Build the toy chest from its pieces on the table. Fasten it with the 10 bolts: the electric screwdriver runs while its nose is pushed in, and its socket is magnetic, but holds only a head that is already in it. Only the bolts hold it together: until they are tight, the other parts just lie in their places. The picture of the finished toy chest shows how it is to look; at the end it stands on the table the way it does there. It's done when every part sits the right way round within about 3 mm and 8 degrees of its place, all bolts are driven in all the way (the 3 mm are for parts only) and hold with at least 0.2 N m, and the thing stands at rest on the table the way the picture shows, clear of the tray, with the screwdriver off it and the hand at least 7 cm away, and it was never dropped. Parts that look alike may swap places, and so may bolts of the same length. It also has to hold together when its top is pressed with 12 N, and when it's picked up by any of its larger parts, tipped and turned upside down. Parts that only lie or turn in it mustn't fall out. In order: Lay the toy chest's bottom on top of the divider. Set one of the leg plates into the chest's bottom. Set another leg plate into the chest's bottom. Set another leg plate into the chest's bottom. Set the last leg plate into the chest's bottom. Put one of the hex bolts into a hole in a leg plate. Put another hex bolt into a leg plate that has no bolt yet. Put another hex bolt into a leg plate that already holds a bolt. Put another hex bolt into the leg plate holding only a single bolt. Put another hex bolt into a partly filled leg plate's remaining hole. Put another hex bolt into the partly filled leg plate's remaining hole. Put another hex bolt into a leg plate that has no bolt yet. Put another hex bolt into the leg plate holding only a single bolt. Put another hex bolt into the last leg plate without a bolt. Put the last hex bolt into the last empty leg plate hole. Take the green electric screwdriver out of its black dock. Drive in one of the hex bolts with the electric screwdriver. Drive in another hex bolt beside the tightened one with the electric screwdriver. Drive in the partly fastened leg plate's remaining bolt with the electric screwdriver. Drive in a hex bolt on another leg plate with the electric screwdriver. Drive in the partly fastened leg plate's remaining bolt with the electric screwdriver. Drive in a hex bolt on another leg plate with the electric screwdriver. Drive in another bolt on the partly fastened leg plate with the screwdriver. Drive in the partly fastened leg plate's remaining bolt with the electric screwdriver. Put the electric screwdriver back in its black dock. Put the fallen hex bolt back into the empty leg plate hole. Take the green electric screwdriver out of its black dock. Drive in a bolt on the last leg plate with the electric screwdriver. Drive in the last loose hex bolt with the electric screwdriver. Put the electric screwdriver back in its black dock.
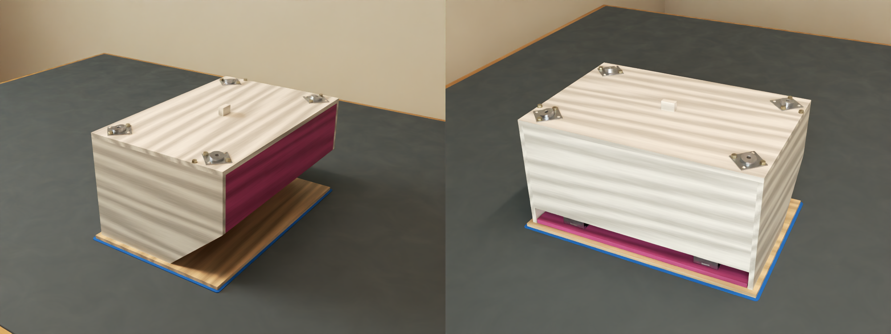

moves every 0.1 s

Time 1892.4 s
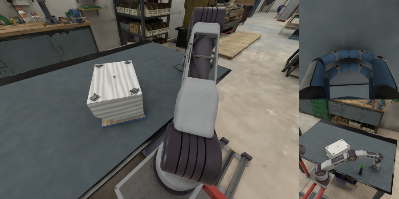C546 R579604441508599487414500449000t518494630i518506630m482506630r482493630e550520361

hold
hold
Rr500504498
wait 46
R500500501
R499500503
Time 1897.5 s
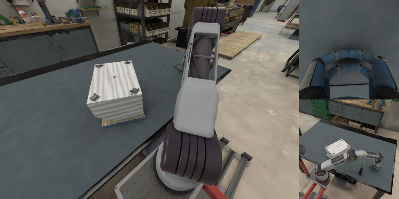C546 R579604441508599487414500449000t518494630i518506630m482506630r482494630e550520361

R497500506499500500500
R494501511498500499500
R492502516498500499500
R490503518498500499500
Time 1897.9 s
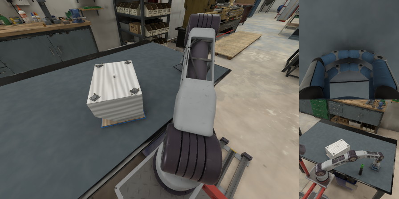C546 R577605445509598485414500449000t518494630i518506630m482506630r482494630e549526364

R491504516498500499500
R493506512498500499500
R497507507
R499506504
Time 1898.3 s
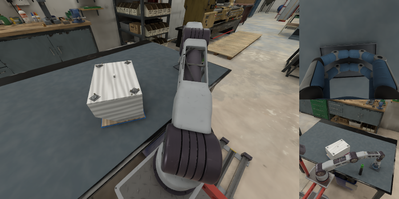C546 R574607450510598482414500449000t518494630i518506630m482506630r482494630e547536369

R500504502
R500503500
hold
hold
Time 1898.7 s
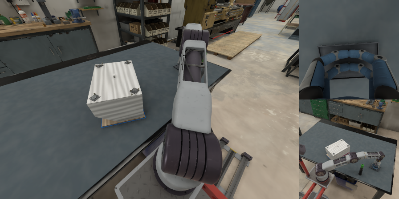C546 R574608450510598482414500449000t518494630i518506630m482506630r482494630e547537370

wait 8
Rm500497498
Rt500500499i500499499m500500499r500501499
Rt500497500i500503500m500504500r500497500
Rt500495501i500505501m500506501r500495501
Ri500505501r500495501
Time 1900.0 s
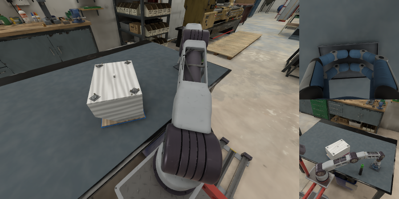C546 R574608450510598483414500449003t518490630i518509630m482510630r482491630e547537370

hold
hold
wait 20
R500498500
R500496500
